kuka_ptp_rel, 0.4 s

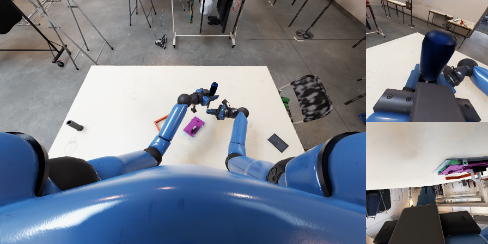R joints 20 10 79 60 -84 91, 555 -183 73, 38 78 -50, -90 43 -2, 3. L joints -30 16 93 39 -49 -39, 576 -190 234, 47 -81 -34, -87 -50 1, 35. Torso joints 676. Base. Head 0 63. Camera 94 0 821, 45 0 -89, 0 -100 0

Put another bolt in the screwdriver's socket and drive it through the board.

R: PTP_REL {A1 -0.16, A2 -0.07, A3 -0.05, A4 0.20, A5 0.23, A6 0.97}
R: GRIP(3.3)
L: PTP_REL {A1 -0.01, A2 -0.11, A3 -0.02, A4 0.07, A5 0.10, A6 -0.09}
L: GRIP(0.6)
